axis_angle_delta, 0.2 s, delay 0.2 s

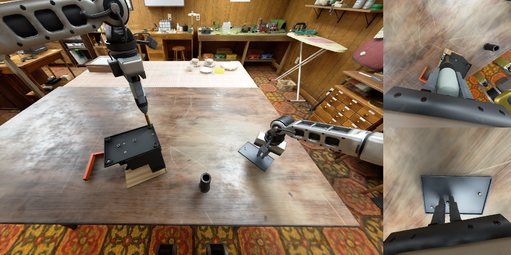R 460 -342 15, 0 0 -100, 57 82 0, 11. L 480 169 338, 0 1 -100, -82 -57 0, 37. Base. Head 0 46. Camera 120 0 562, 70 0 -72, 0 -100 0

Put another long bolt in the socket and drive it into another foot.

right position: 0.0 0.0 0.0
left position: 0.0 0.0 -0.4; rotation: -0.31 0.93 -0.22 0.2; gripper: 2.7
base: 0.0 0.0 0.0
